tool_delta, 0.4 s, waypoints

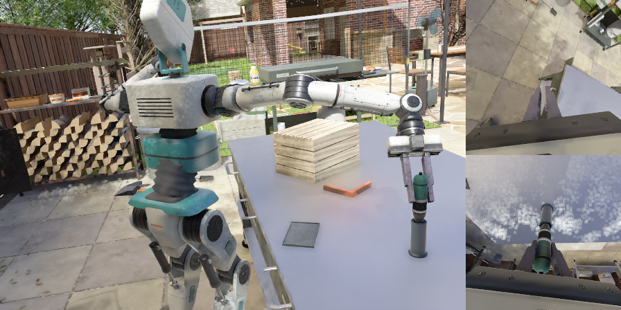R 441 451 933, -9 82 -57, 99 0 -16, 34. L -322 313 2045, 18 87 46, 74 -43 52, 12. Base. Camera 1380, -3 29 96, 99 11 0

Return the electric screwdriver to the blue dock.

R503499502500500500466 L500500500 B500500500
